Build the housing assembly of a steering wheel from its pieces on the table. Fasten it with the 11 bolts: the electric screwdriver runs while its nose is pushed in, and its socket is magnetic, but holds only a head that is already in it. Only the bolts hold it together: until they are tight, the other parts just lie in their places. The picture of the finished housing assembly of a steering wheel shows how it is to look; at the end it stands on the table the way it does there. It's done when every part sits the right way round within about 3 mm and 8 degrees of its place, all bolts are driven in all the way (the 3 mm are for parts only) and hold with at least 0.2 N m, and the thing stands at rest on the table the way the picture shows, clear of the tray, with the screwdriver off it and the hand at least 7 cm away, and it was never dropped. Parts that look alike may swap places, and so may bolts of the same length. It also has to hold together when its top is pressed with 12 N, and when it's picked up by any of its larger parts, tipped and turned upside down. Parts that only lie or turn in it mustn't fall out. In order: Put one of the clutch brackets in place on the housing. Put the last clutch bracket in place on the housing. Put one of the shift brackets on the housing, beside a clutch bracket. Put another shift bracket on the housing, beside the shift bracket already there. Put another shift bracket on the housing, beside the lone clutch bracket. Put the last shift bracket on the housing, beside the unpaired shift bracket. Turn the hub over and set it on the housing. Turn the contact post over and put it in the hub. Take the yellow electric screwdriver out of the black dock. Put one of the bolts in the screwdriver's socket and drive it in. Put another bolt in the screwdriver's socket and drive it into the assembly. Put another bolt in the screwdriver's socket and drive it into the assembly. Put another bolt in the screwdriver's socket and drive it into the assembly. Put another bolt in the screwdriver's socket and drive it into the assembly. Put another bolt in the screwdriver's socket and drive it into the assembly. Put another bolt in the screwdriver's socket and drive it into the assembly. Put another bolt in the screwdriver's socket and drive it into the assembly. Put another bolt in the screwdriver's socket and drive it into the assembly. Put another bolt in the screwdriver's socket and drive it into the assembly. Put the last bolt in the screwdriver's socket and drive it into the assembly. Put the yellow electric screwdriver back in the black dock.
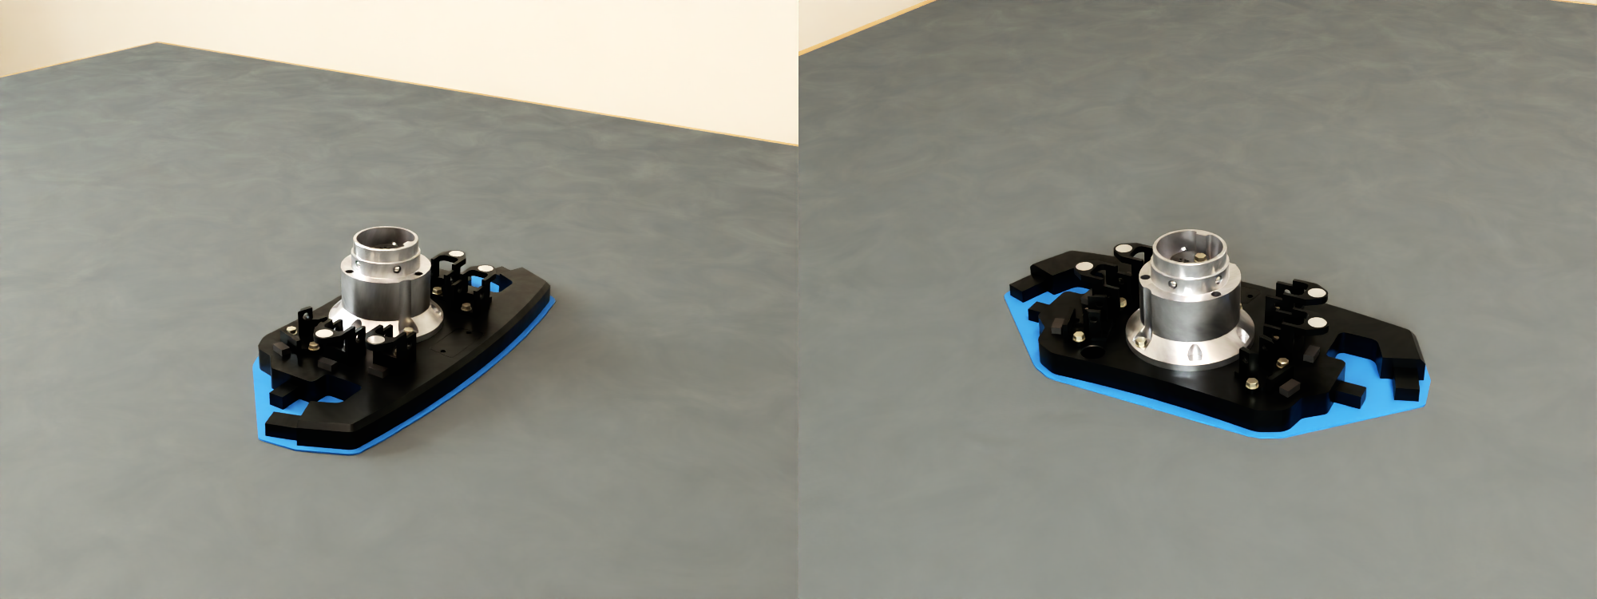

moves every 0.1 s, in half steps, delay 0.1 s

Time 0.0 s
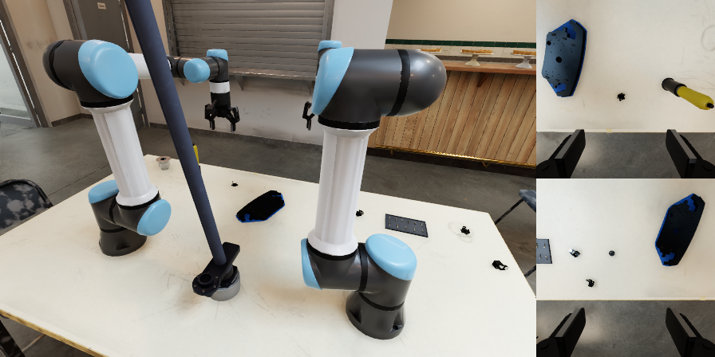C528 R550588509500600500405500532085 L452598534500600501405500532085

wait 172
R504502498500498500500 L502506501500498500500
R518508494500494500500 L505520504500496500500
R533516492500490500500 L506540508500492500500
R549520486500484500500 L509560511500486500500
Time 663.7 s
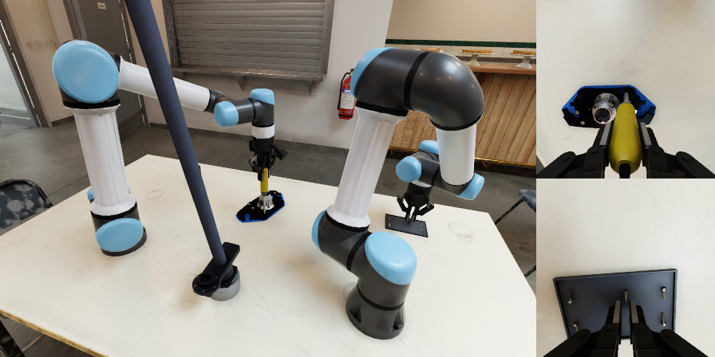C528 R637662472500600500591500459008 L496623481502600501438502422029

L500506500
L500508500
L500506500
L500506500
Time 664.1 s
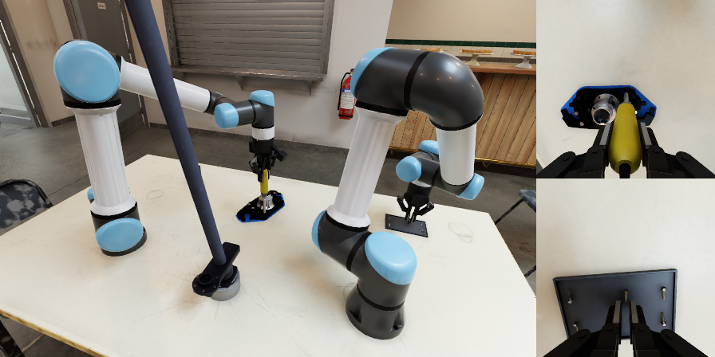C528 R637662472500600500591500459008 L496624481502600501438502422029

L500508500
hold
hold
hold
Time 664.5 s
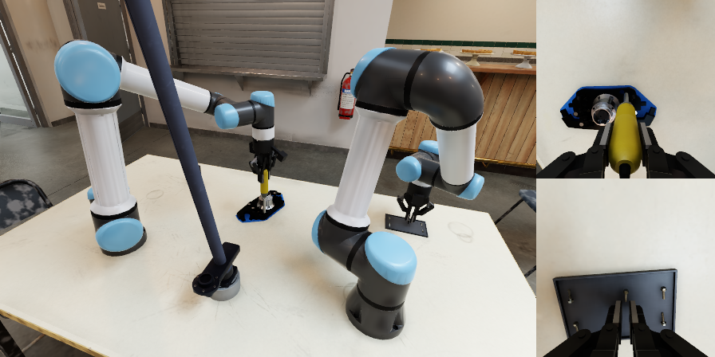C528 R637662472500600500591500459008 L497625481502600501438502422029

hold
hold
L500508500
hold
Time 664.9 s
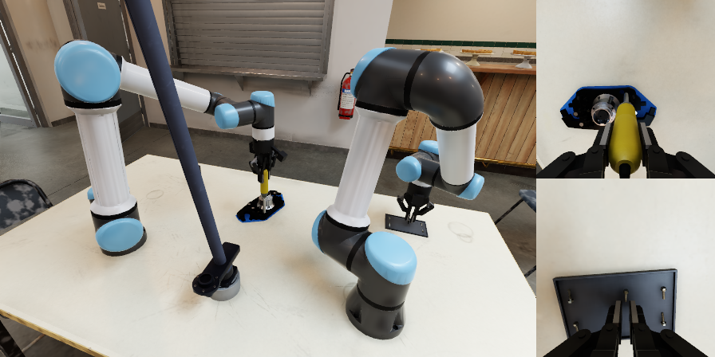C528 R637662472500600500591500459008 L497625481502600501438502422029

L500508500
L500508500
hold
L500508500
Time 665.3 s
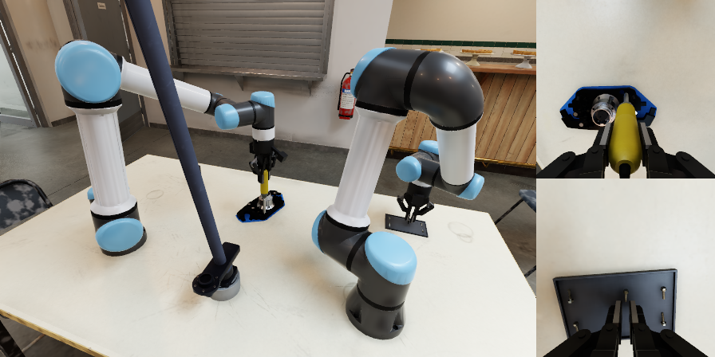C528 R637662472500600500591500459008 L497625481502600501438502422029

L500510500
hold
hold
hold
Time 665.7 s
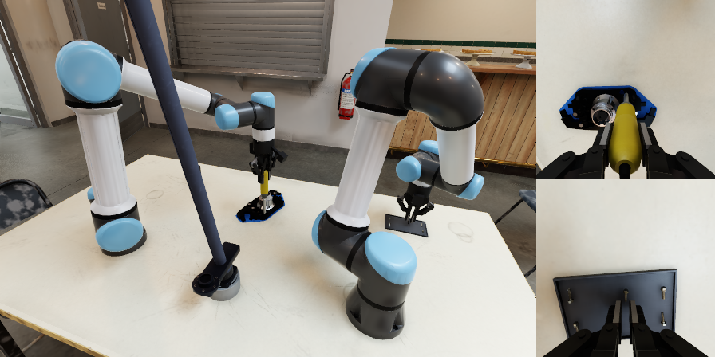C528 R637662472500600500591500459008 L497625481502600501438502422029

hold
L498510499
hold
L500508500
